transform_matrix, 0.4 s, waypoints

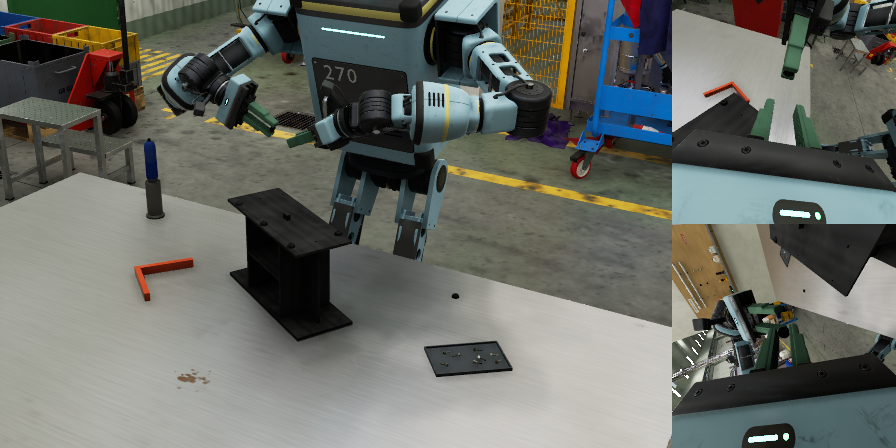R 453 -27 326, 0 90 -44, 0 -44 -90, 16. L 450 42 309, 2 -90 -44, -100 -3 0, 28. Base. Camera 1991 1031 966, -78 -45 -42, -50 86 1
right matrix: 1.000 0.004 -0.002 0.453 0.004 -0.438 0.899 -0.027 0.003 -0.899 -0.438 0.326; gripper: 0.016
left matrix: 0.012 -1.000 0.024 0.450 -0.443 -0.027 -0.896 0.042 0.896 0.000 -0.444 0.309; gripper: 0.028
base: 0.000 0.000 0.000

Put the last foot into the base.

right matrix: 1.000 -0.001 0.002 0.472 -0.002 -0.869 0.494 0.001 0.001 -0.494 -0.869 0.280; gripper: 0.013
left matrix: 0.201 -0.948 0.247 0.444 -0.589 -0.318 -0.743 0.125 0.783 0.004 -0.622 0.255
